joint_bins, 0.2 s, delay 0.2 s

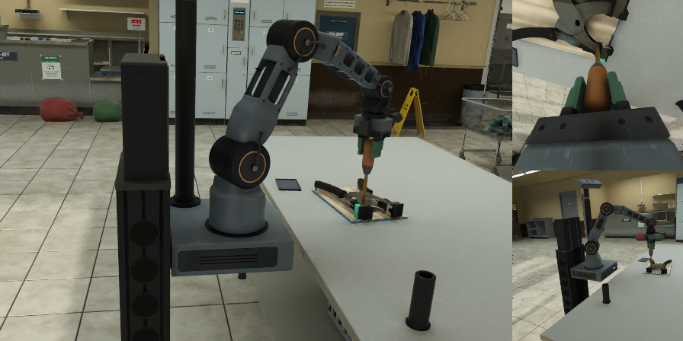R joints -23 19 98 1 62 -10, 476 184 206, 0 1 -100, 54 -84 -1, 34. Torso joints 430. Base. Camera -151 -1150 567, 20 93 -29, 98 -20 5

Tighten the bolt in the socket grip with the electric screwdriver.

128 129 129 128 126 128 65 128 128 128 128
